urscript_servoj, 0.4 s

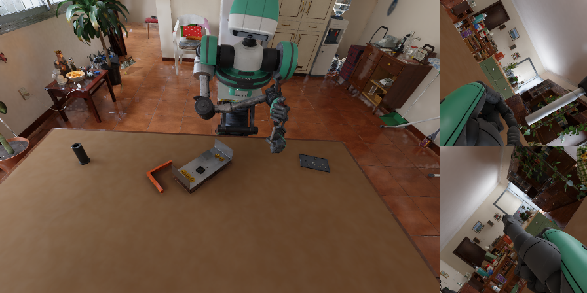R joints 59 3 -78 108 136 91 -21, 493 150 1099, 78 63 8, 62 -78 11, 0, tips 67 94 80, 22 37 69, 5 32 58, -11 30 55, -28 37 68. L joints -19 3 -3 116 131 -23 -32, 451 103 901, 48 -84 24, -86 -51 -5, 0, tips 18 -40 106, 19 -52 108, 7 -43 71, -10 -41 63, -21 -39 57. Torso joints 230. Base. Camera 1157 -175 1515, -74 5 -68, 1 100 7
servoj([1.0307, 0.0498, -1.3565, 1.8900, 2.3694, 1.5830, -0.3717]) # right
rq_move(255) # right
set_thumb([0.067, 0.094, 0.080]) # right
set_index([0.022, 0.037, 0.069]) # right
set_middle([0.005, 0.032, 0.058]) # right
set_ring([-0.011, 0.030, 0.055]) # right
set_little([-0.028, 0.037, 0.068]) # right
servoj([-0.3355, 0.0579, -0.0606, 2.0221, 2.2896, -0.3967, -0.5578]) # left
rq_move(255) # left
set_thumb([0.018, -0.040, 0.106]) # left
set_index([0.019, -0.052, 0.108]) # left
set_middle([0.007, -0.043, 0.071]) # left
set_ring([-0.010, -0.041, 0.063]) # left
set_little([-0.021, -0.039, 0.057]) # left
set_torso([0.230])
set_base([0.000, 0.000, 0.0000])

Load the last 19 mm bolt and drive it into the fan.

servoj([1.0312, 0.0490, -1.3548, 1.8919, 2.3734, 1.5846, -0.3777]) # right
set_thumb([0.064, 0.095, 0.080]) # right
set_index([0.022, 0.037, 0.065]) # right
set_middle([0.005, 0.035, 0.057]) # right
set_ring([-0.011, 0.032, 0.052]) # right
set_little([-0.028, 0.037, 0.065]) # right
servoj([-0.3631, 0.0366, -0.0562, 2.0591, 2.2581, -0.3553, -0.5903]) # left
set_thumb([0.019, -0.044, 0.104]) # left
set_index([0.020, -0.048, 0.106]) # left
set_middle([0.007, -0.043, 0.068]) # left
set_ring([-0.010, -0.041, 0.060]) # left
set_little([-0.021, -0.039, 0.055]) # left
set_base([0.000, 0.000, -0.0001])
